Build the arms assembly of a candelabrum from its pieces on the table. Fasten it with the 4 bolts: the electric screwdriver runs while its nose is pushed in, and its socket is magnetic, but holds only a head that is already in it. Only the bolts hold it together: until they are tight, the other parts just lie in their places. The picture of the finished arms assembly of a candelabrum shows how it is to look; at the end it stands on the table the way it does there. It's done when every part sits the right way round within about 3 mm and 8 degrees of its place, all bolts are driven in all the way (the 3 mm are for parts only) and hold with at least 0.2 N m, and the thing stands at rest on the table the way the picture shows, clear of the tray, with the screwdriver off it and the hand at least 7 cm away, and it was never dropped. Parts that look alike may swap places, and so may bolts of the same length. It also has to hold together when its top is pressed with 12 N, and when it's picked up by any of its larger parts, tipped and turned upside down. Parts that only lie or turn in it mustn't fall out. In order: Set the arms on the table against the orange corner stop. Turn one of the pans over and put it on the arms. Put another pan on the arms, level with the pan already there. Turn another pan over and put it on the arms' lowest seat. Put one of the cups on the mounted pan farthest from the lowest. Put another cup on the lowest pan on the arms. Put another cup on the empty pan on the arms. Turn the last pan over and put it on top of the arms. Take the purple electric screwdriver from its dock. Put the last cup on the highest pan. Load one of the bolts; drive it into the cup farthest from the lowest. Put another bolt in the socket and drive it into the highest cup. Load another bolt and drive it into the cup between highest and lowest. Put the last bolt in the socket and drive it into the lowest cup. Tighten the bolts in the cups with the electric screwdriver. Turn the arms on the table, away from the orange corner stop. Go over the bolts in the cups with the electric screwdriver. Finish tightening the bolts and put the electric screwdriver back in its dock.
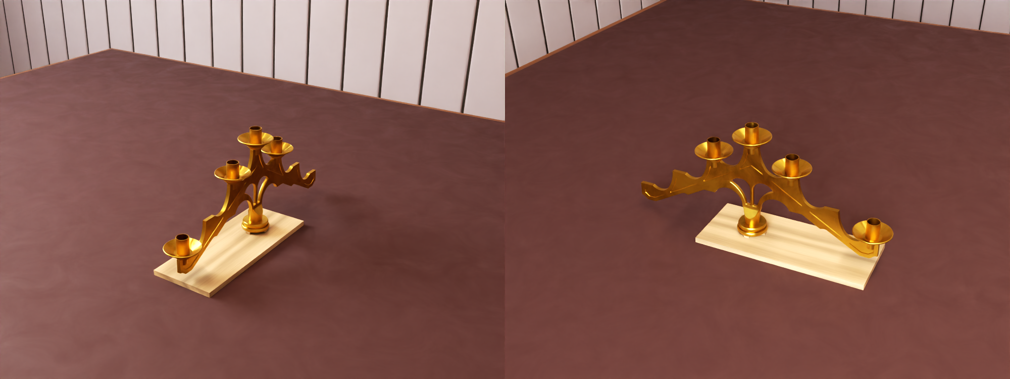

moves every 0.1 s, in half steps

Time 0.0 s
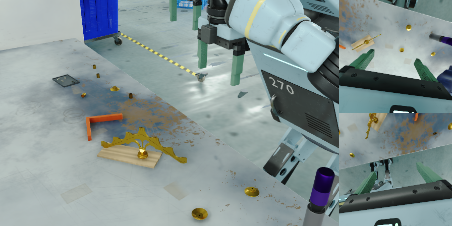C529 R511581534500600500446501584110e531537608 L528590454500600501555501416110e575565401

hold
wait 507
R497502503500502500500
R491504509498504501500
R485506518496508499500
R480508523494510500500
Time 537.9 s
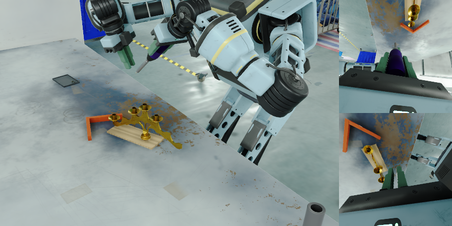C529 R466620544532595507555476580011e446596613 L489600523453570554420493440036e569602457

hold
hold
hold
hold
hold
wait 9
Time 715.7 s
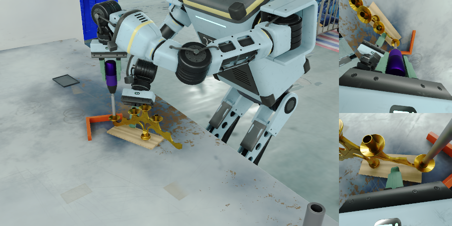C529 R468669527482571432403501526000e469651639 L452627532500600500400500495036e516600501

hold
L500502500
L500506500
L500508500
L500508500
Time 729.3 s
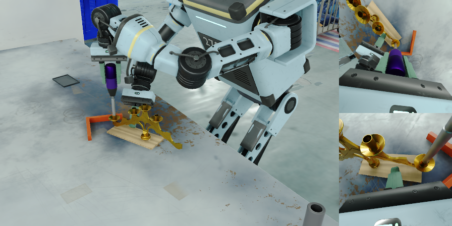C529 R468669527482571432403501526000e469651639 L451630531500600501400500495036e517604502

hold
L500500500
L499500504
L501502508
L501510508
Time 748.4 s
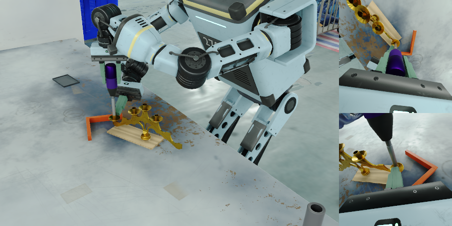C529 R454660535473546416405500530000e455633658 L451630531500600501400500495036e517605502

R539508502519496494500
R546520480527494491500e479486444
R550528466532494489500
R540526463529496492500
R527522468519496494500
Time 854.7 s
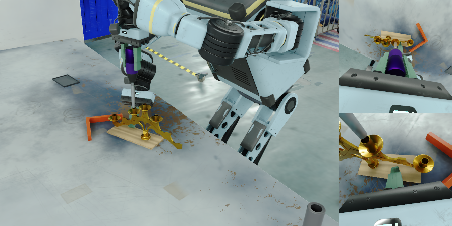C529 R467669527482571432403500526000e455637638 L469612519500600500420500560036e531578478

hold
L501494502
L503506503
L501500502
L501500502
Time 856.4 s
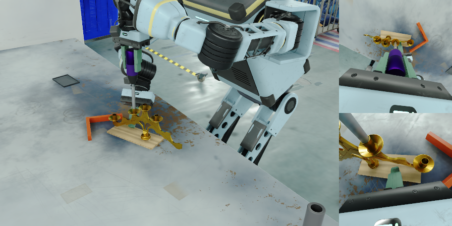C529 R467669527482571432403500526000e455636638 L470613520501600500420500561036e531580478

hold
hold
L500500500
hold
hold
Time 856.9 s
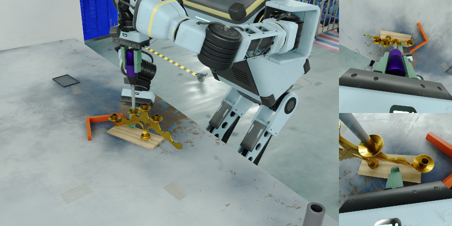C529 R467669527482571432403500526000e455636638 L470614520501600500420500561036e531580478

L501500502
hold
hold
L500498500
hold
Le479584520
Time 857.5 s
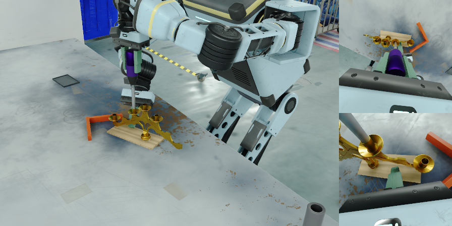C529 R467669527482571432403500526000e455636638 L470613520500600500421500561036e531580478

hold
R500500500 L499506498
L499508498
hold
hold
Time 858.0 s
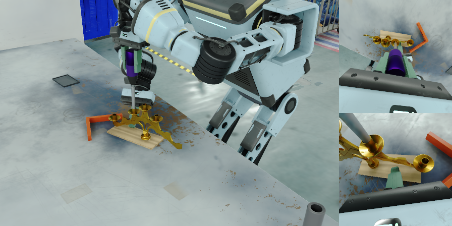C529 R467669527482571432403500526000e455636638 L470614520500600500420500561036e528591481

hold
L500500500
hold
L501498502
hold
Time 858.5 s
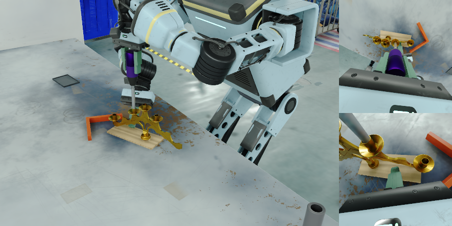C529 R467669527482571432403500526000e455636638 L470615520500600500420500561036e529591481

L500502500
hold
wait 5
L500500500
L500506500
L500514500
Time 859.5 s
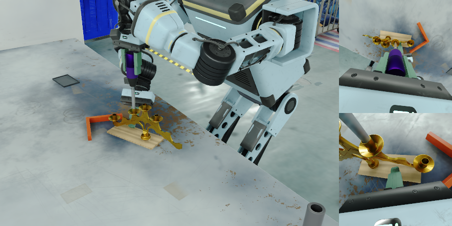C529 R467669527482571432403500526000e455636638 L470616520500600500420500561036e529592481

L500508500
L500496500
L500492500
hold
hold
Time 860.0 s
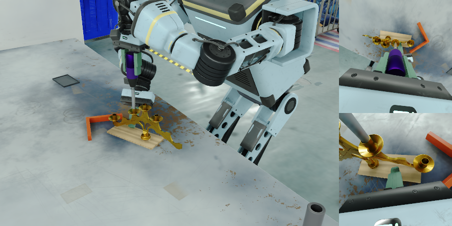C529 R467669527482571432403501526000e455636638 L470616520500600500420500561036e529592481

hold
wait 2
L500500500
L500504500
L500512500
L500514500
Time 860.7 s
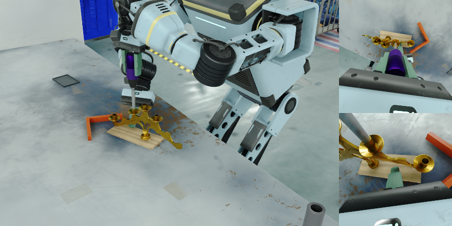C529 R467669527482571432403500526000e455636638 L470616520500600500420500561036e529592481

hold
L500506500
L500496500
L500492500
L500494500
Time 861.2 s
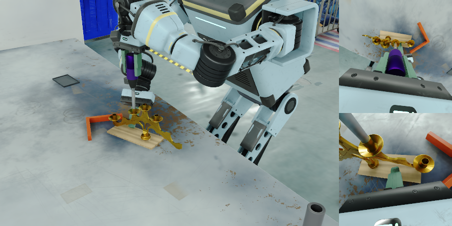C529 R467669527482571432403501526000e455636638 L470617520501600500420500561036e529592480

hold
hold
hold
hold
hold
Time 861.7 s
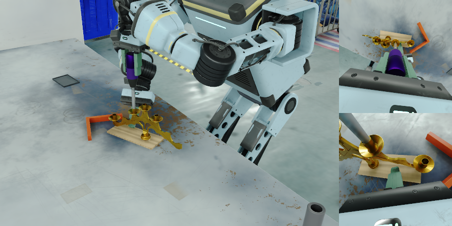C529 R467669527482571432403500526000e455636638 L470616520500600500420500561036e529592481

hold
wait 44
R500504500
R500508500
R503512501
R503512501
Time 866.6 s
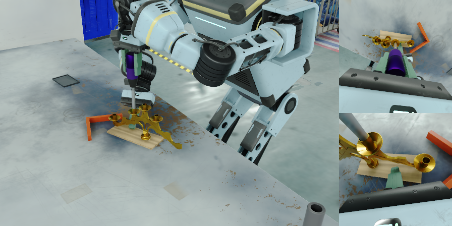C529 R467670527482570431403500526000e455637639 L470616520500600500420500561036e529592481

R501514502
R501516502 L498492501
L497474499e500476500
L497462499e503456497
L501462502e506450494
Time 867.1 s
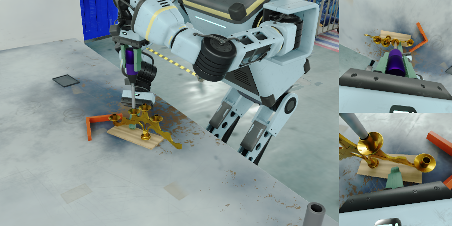C529 R467670527482569430403500526000e456637639 L470611520500600500420500561036e529587480

L504472505e507462496
hold
L500494500
hold
hold
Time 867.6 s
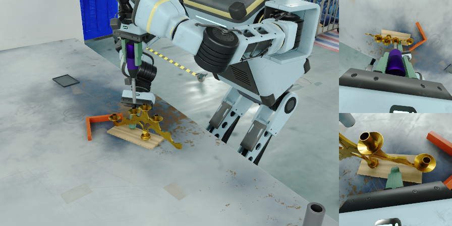C529 R467670527482569430403500526000e456637639 L470608520500600500420500561036e529582480

hold
hold
hold
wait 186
Le503490497
Le508472493
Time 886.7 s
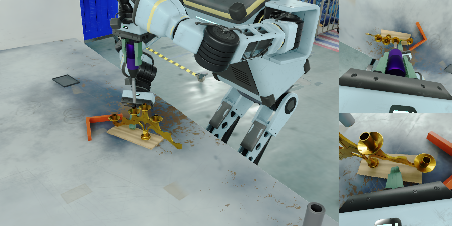C529 R467670527482569430403500526000e456637639 L470608520501600500421500561036e530582480

Le514458491
Le516450492
Le515448495
Re502500499 Le515452499
Le513454502
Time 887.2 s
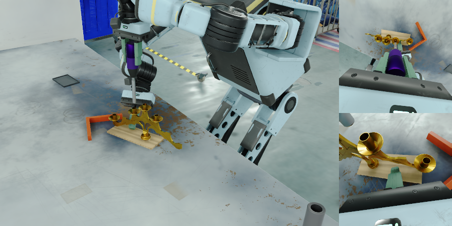C529 R467670526482569430403500526000e456636639 L470608520500600500420500561036e533569479

hold
hold
hold
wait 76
L497500499
R501512502 L497504499
